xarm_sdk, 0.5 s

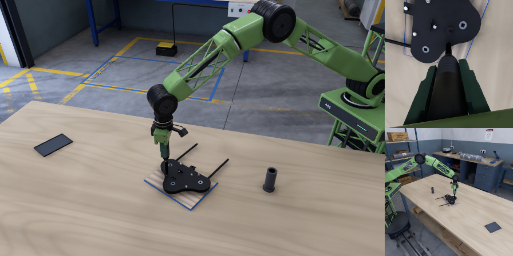R 1064 -31 144, 0 -1 -100, 55 83 -1, 30. Base. Camera 1352 837 923, -34 -74 -59, -91 42 0
arm.set_servo_cartesian([1064.2, -31.1, 144.4, -179.6, 0.6, 146.6])
arm.set_gripper_position(246)
base.move(0.0, 0.0, 0.0)

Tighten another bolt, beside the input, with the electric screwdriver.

arm.set_servo_cartesian([1063.8, -31.5, 136.0, -179.6, 0.5, 146.6])
arm.set_gripper_position(125)
